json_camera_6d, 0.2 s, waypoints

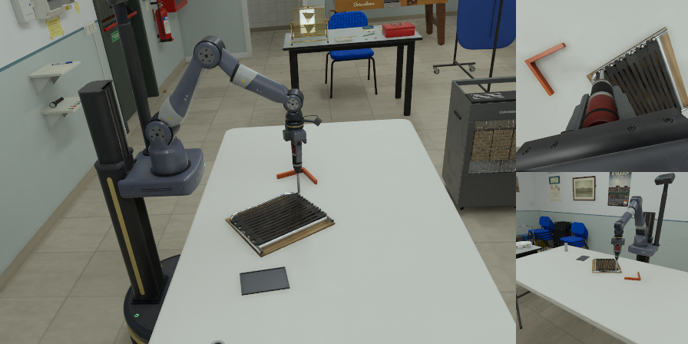R 147 -59 1731, 9 87 48, 25 44 -86, 37. Base. Camera 986, -10 -87 -48
{"arm": {"position": [0.147, -0.059, 1.731], "rotation": [0.963, -0.201, 0.181, 0.254, 0.440, -0.861], "gripper": 0.037}, "base": [0.000, 0.000, 0.000]}

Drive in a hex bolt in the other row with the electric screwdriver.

{"arm": {"position": [0.148, -0.057, 1.732], "rotation": [0.963, -0.201, 0.181, 0.254, 0.441, -0.861], "gripper": 0.000}, "base": [0.000, 0.000, 0.000]}
